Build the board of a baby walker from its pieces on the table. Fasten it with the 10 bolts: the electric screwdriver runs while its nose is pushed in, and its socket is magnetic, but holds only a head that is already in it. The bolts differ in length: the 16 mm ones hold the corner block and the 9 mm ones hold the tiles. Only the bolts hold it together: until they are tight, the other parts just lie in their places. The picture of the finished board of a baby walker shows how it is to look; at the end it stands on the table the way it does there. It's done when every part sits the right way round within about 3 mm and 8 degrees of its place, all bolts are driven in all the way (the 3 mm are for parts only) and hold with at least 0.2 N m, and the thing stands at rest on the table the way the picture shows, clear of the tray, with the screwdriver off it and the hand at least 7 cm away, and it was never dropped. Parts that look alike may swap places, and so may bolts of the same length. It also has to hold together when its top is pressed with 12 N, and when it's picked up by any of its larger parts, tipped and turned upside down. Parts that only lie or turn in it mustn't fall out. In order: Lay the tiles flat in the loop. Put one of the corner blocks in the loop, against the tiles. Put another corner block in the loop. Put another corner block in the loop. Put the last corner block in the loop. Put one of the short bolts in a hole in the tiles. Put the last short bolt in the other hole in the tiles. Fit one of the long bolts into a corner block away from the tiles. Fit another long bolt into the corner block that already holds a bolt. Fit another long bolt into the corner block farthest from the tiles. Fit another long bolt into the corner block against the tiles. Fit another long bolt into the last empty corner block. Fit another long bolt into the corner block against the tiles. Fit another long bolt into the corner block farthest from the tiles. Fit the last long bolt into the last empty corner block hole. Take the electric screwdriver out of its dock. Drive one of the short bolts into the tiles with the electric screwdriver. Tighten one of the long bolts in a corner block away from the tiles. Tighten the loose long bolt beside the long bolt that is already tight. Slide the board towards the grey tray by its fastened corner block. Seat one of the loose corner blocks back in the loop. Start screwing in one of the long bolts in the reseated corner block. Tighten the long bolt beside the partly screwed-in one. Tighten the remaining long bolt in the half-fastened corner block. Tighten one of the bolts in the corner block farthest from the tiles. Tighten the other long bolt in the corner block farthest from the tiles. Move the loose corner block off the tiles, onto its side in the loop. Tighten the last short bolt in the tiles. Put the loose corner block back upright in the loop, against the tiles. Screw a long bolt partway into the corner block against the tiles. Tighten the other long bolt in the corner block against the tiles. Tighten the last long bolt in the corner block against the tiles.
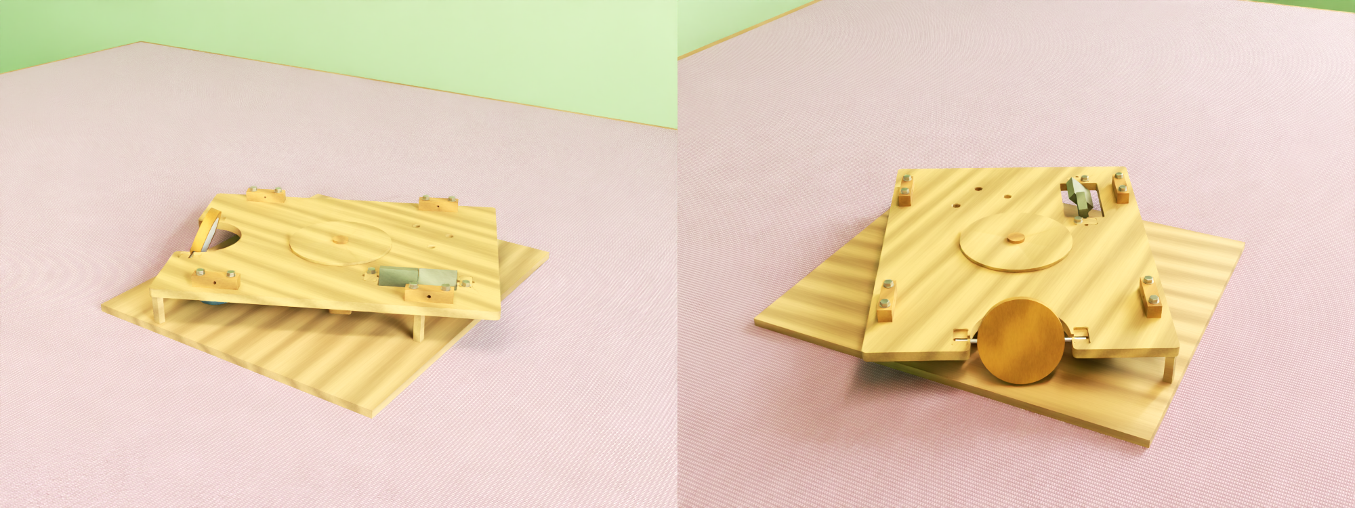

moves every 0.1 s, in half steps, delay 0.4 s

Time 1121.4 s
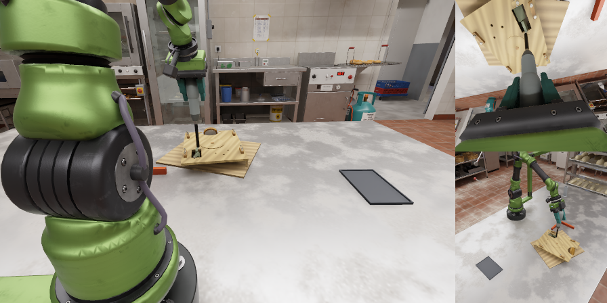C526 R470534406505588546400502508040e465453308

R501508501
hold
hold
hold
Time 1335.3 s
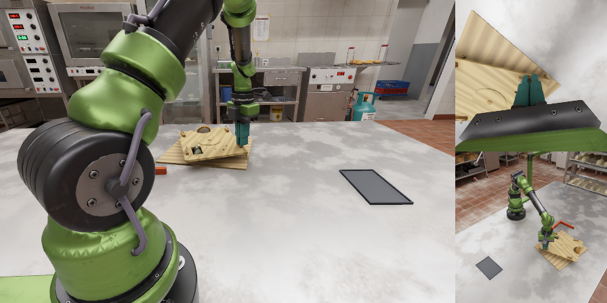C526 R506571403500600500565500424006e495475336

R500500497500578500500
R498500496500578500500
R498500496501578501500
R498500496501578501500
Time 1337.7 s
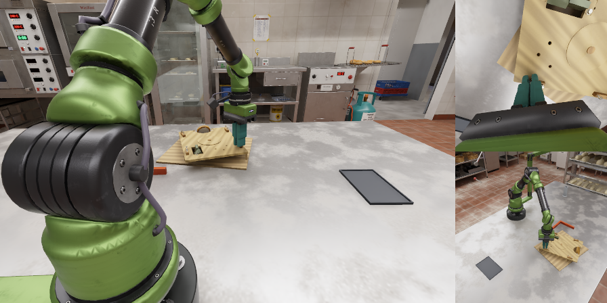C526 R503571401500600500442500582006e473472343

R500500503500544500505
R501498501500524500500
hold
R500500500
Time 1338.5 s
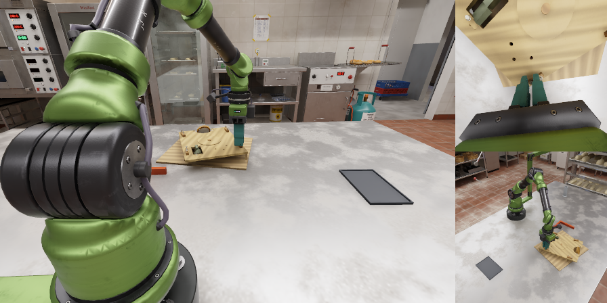C526 R503570403500600500516500599011e467474346

R501500496500432500500
R501500496500424500500
R501500496500422500500
R501498496500422500500
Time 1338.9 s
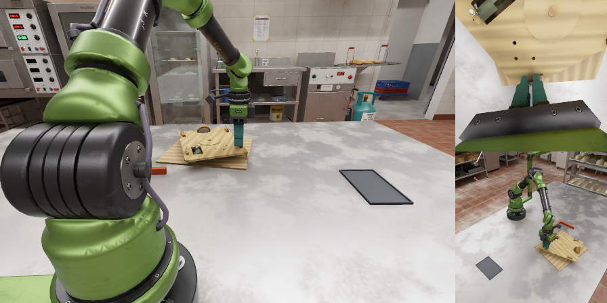C526 R503571402500600500504500600011e468474345

R503498497500422500500
R504500498500422500500
R504502498500422500500
R504500498500424500500
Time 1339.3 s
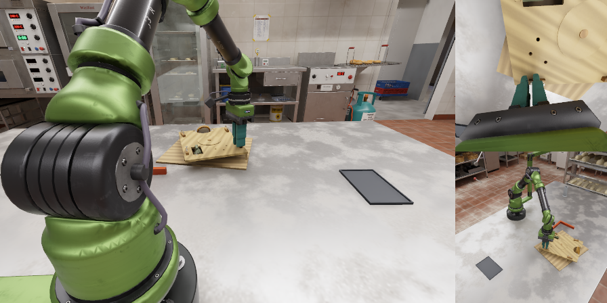C526 R503571402500600500452500588011e472472343

R504500498499424499500
R504500498499422499500
R503500500500422500500
R503500500500422500500
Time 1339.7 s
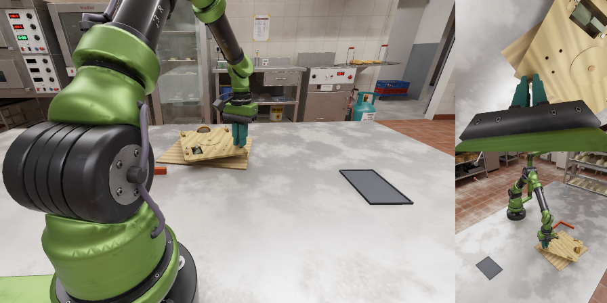C526 R504571401500600500416500554011e477472341

R503500500500422500500
R503500500500424500500
R504500501500424500500
R504500504499422499500
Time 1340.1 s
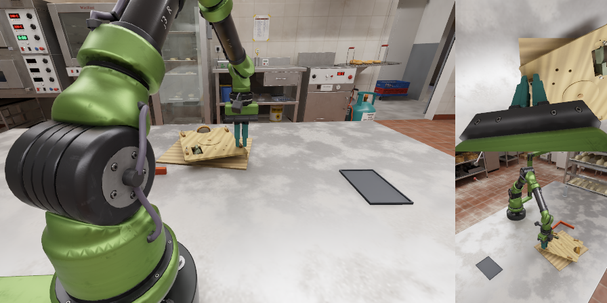C526 R505571401500600500400500493011e481471340

R502500504499422499500
R502500504500422500500
R503500503500422500500
R500500503500424500500
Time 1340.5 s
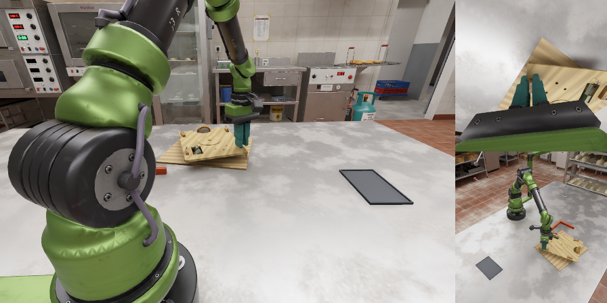C526 R505571401500600500420500440011e485472338

R499500504500424500500
R500500503500422500500
R500500503500422500500
R499500504500422500500
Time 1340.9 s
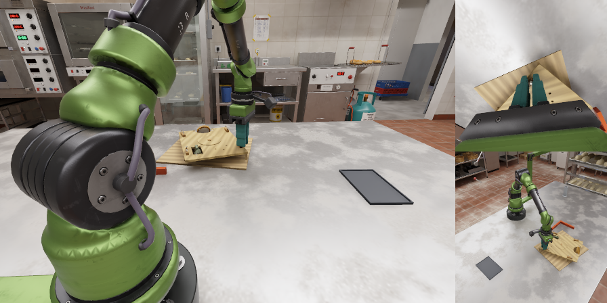C526 R506571402501600500466500406011e489473337

R500500506500426500500
R499500504500438500500
R499500501499456499500
R500500500499476499500
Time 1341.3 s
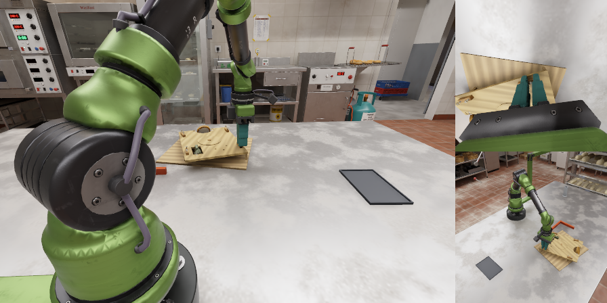C526 R506571402500600500522500402011e492474337

hold
hold
hold
hold
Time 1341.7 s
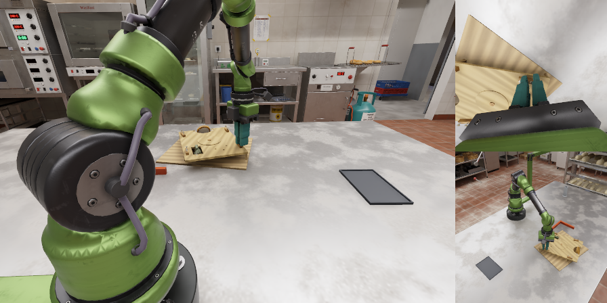C526 R506571403500600500563500422011e495475336

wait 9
R500500500500500500497
hold
hold
R500500500500500500497
hold
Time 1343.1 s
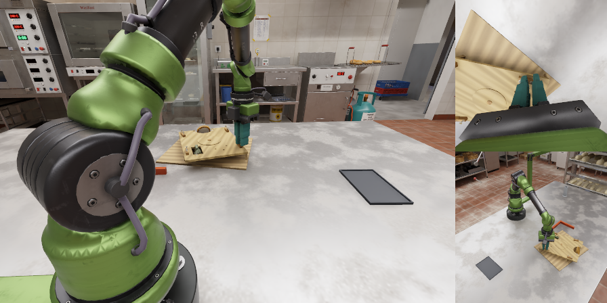C526 R506571403501600500565499424011e495475336

hold
R500500500500508500500
R500500500501524501500
R500500497501544501508
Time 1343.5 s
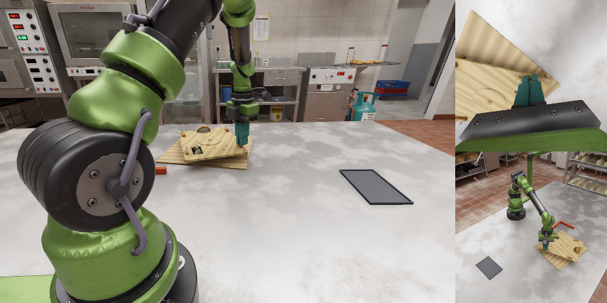C526 R506571403501600500565499424005e495475336

R500500497500562500500
R500500497500572500500
R500500497500576500500
R500500497500578500500
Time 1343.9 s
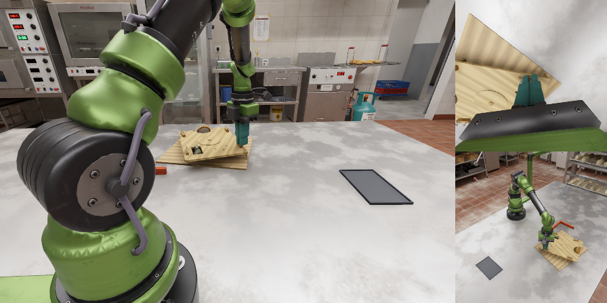C526 R506571403500600500559500419005e495475336

R498500496500578500500
R498500496500578500500
R498500496499578501500
R498500496499578501500
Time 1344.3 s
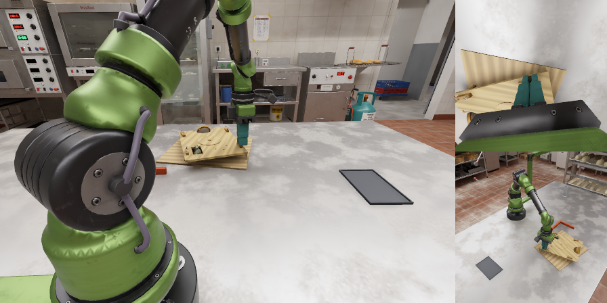C526 R506571403501600500513500401005e491473337

R498500496500576500500
R496500496500576500500
R496500496500578500500
R496500496500578500500
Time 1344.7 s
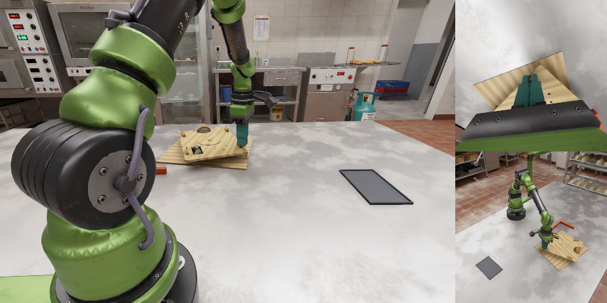C526 R506571402500600500457500410006e488473338

R496500496500578500500
R496500499500578500500
R496500499500578500500
R496500499499576501500
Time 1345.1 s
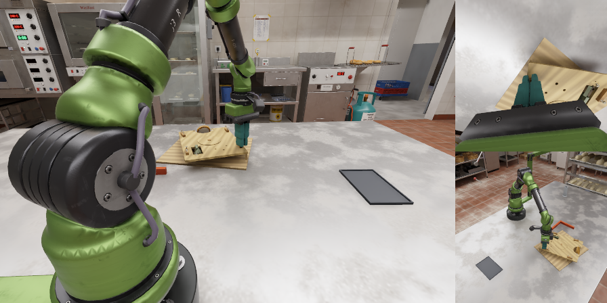C526 R505571401500600500415500448006e484472339

R497500500501576501500
R497500500500578500500
R496500502500578500500
R496500502500578500500
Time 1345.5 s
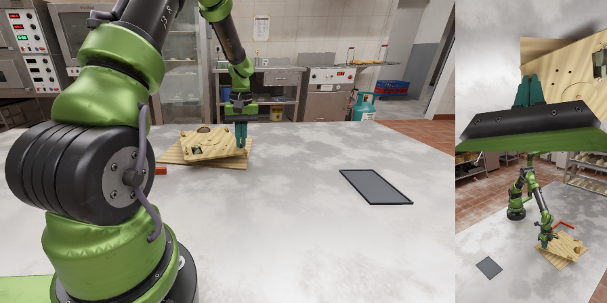C526 R505571401501600500400501502006e480471340

R497500503500578500500
R497500503500578500500
R497500503500576500500
R499500504501576501500
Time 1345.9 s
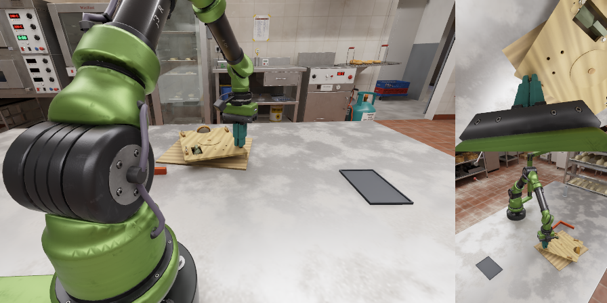C526 R504571401500600500417500556006e475472341

R497500506501578501500
R499500504500570500500
R499500504500554500500
R500500503500534500514
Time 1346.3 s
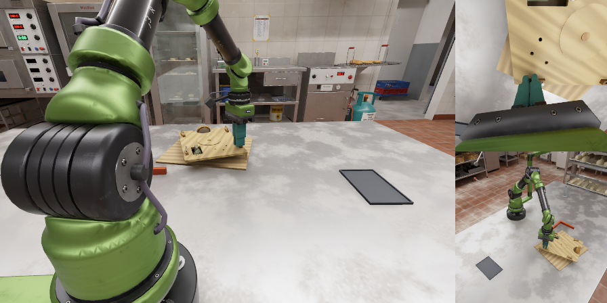C526 R503571402501600500461500592006e471473343

R499500501500514500506
hold
hold
R500500500500490500500
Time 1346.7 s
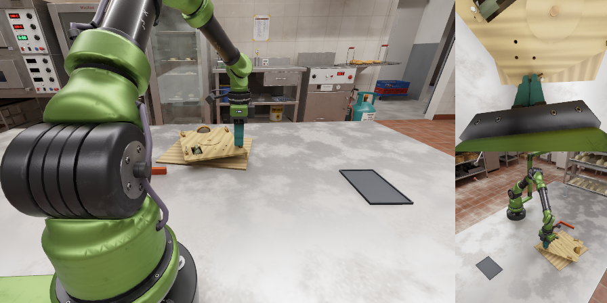C526 R503571402500600500510500600005e468474345

R501500499500476500500
R503500497500456500500
R501500496500438500500
R501500496500426500500
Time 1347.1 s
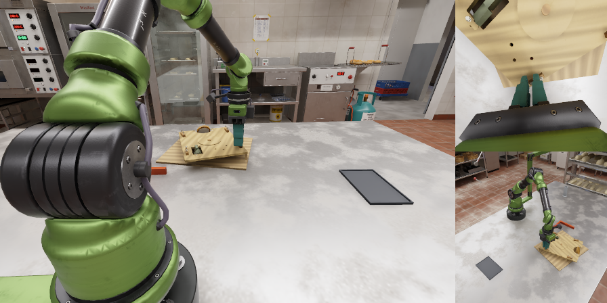C526 R503571403500600500516500599011e467474346

R503500497500422500500
R503500497500422500500
R501498496500422500500
R503498497500424500500
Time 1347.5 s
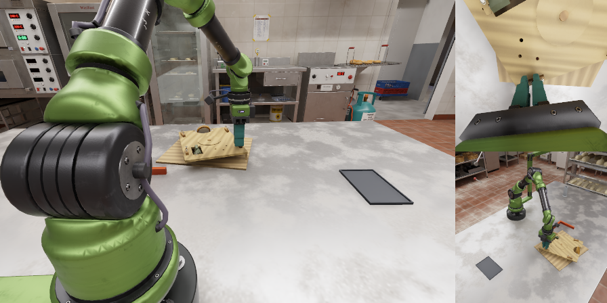C526 R503571402500600500486500599011e469473344

R504500498500424500500
R504500498500422500500
R506500497500422500500
R506500497500422500500
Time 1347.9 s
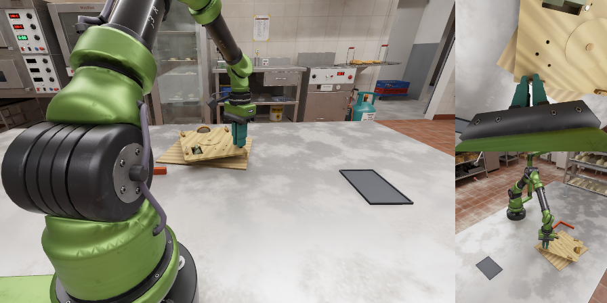C526 R504571401500600500434500576011e474472342

R504500498500422500500
R503500500500424500500
R503500503499424499500
R503500503499422499500
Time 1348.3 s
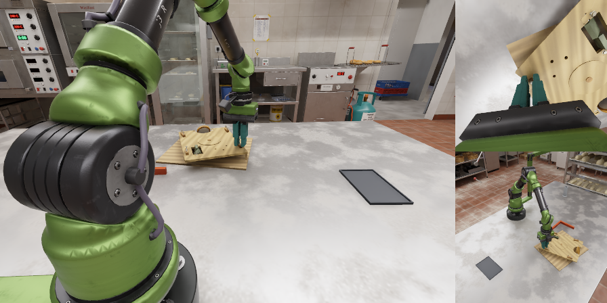C526 R504571401500600500404500528011e478471340

R503500503500422500500
R503500503500422500500
R503500503500422500500
R503500503500422500500
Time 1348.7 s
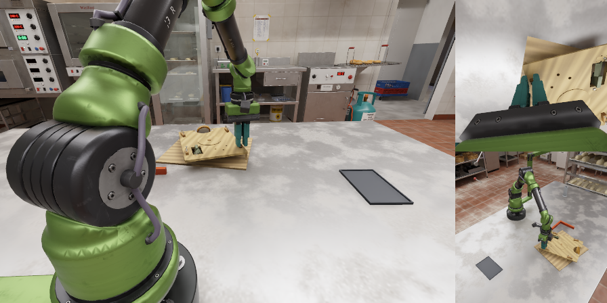C526 R505571401500600500404500472011e482471339

R503500503500424500500
R500500503500424500500
R499500501500422500500
R499500504500422500500
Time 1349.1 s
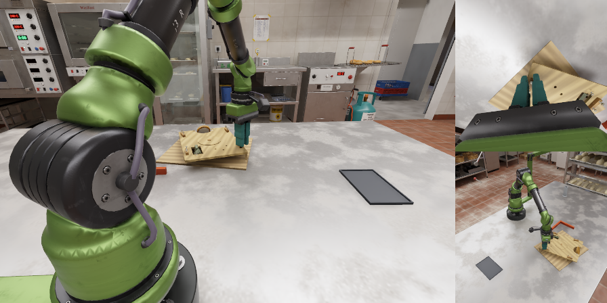C526 R506570401500600500435500424011e486472338

R499500504500422500500
R499500504500422500500
R500500503500422500500
R500500503500432500500
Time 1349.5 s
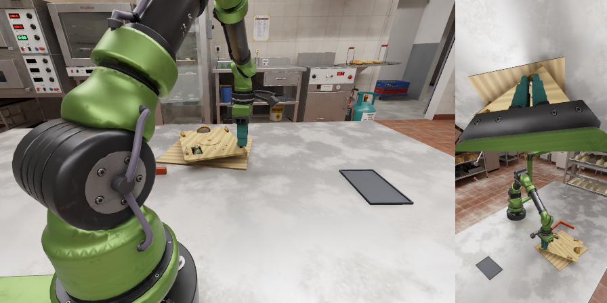C526 R506571402500600500486500401011e490473337

R499500501500448500500
R499500501500466500500
R500500500
R500500500
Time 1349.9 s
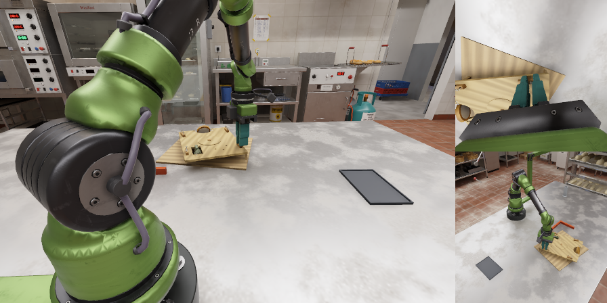C526 R506571403500600500543500410011e494474336

R500500500500500500500
R500500500
hold
hold
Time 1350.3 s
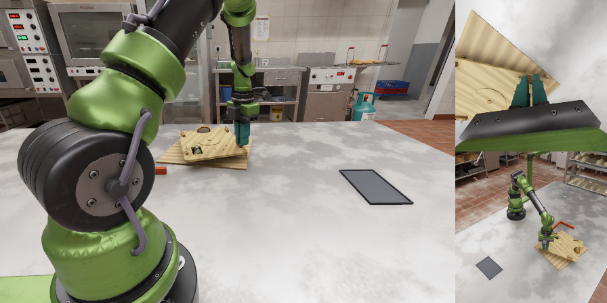C526 R506570403500600500565500424011e495475336

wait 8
R500500500500500500497
hold
hold
hold
R500500500500500500497
hold
hold
hold
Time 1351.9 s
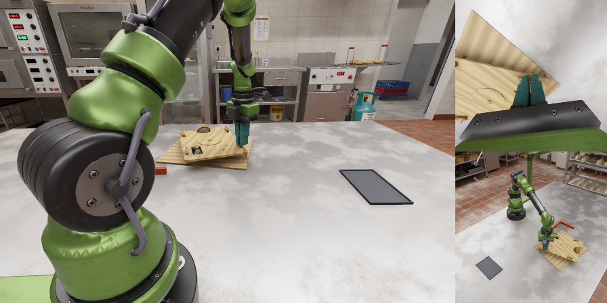C526 R506570403500600500565500424007e495475336

R500500500500504500500
R501500499500518500508
R501500499500538500500
R501500499500558500500
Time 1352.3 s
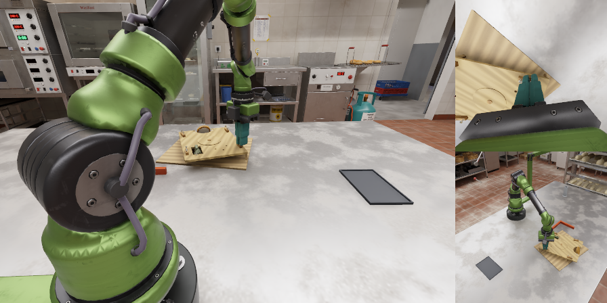C526 R506570403500600500565500424005e495475336

R501500496499570499500
R501500496499576499500
R501500496500578500500
R501500496500578500500
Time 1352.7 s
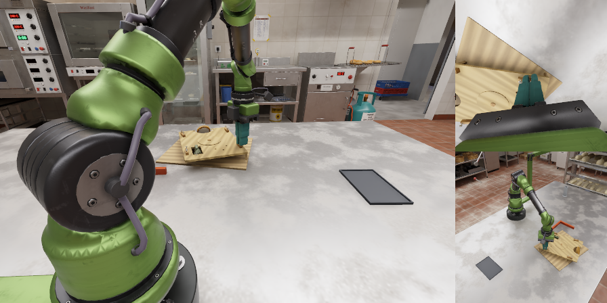C526 R506570403500600500554500416005e494474336

R501500496500578500500
R498502496500578500500
R498502496500578500500
R498502496499576499500
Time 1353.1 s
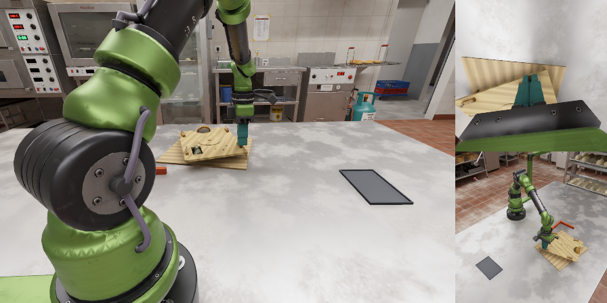C526 R506570402500600500503500400005e491473337

R498502496499576499500
R498502496500578500500
R498502496500578500500
R497500497500578500500
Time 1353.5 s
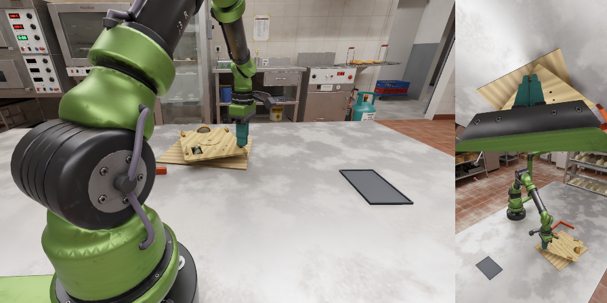C526 R506570402500600501448500415005e487472338

R496500499500578500500
R496500502500578500500
R496500502499576501500
R496500502500576500500
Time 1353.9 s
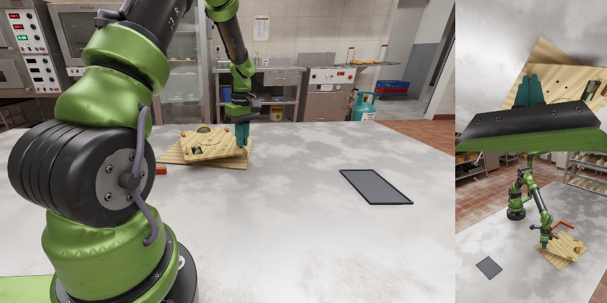C526 R505571401500600500410501456005e483471339

R496500504500578500500
R496500504500578500500
R496500504503578500500
R497500503503578500500
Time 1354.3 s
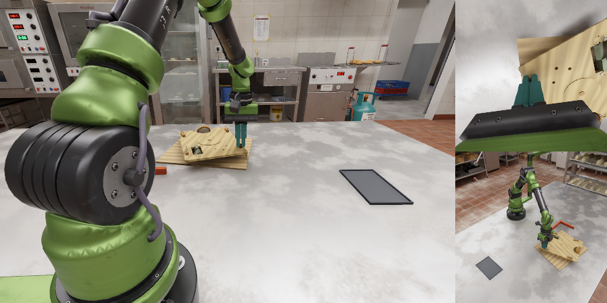C526 R504571401500600500401500512005e479472340

R499500504500576500500
R499500504500576500500
R497500506501578499500
R497500506501578499500
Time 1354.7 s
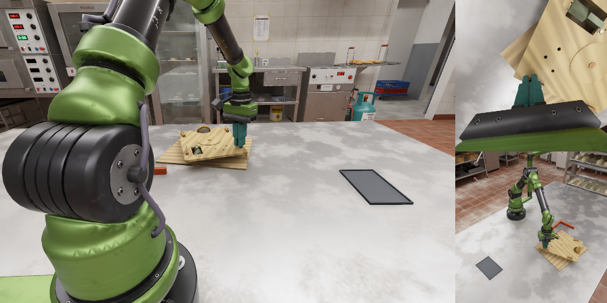C526 R504571401500600500423500564005e475472342

R499500504500572500500
R499500504501558501500
R499500501501540501515
R499500501500520500507
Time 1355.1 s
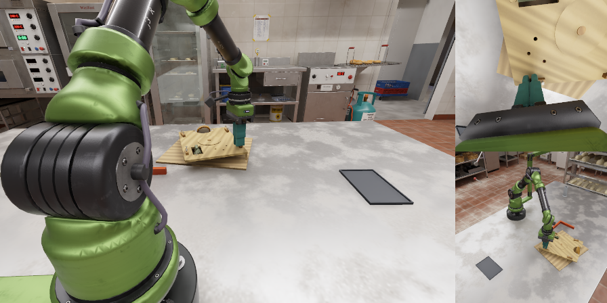C526 R503571402500600500470500596005e471473344

hold
hold
R501500501501494499497
R501500499500480500500
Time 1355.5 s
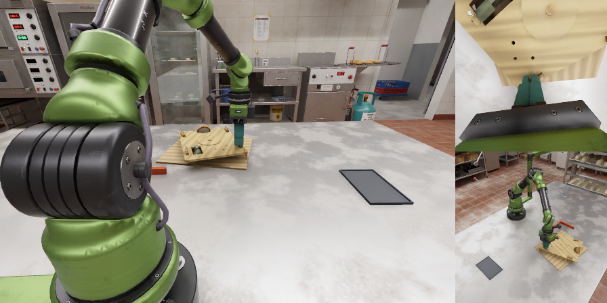C526 R503571403500600500513500599005e467474345

R500500497500462500500
R501498496500444500500
R500498494500430500500
R503500494500424500497
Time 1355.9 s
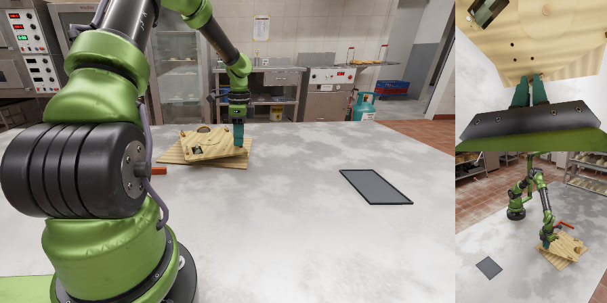C526 R503571403501600500515500599012e467474346

R501500496500422500500
R503500497500422500500
R503500497500422500500
R504502496500422500500
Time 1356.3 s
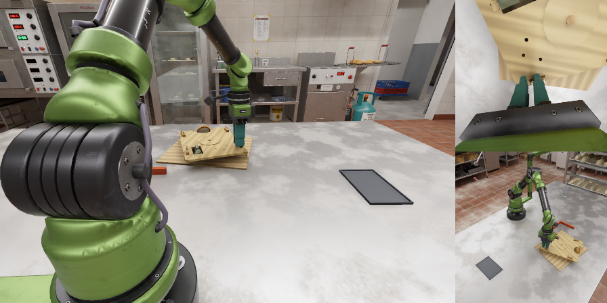C526 R503570402500600500477500597015e470473344

R503502497500422500500
R504500498499422499500
R503500500499424499500
R503500500500424500500
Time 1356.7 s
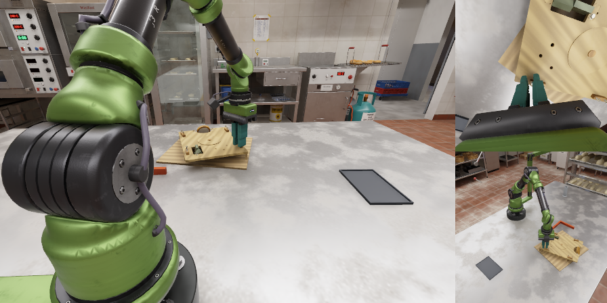C526 R504571401500600500428500569012e474472342

R504500501499422501500
R504500501500422500500
R503500500500422500500
R503500500500422500500
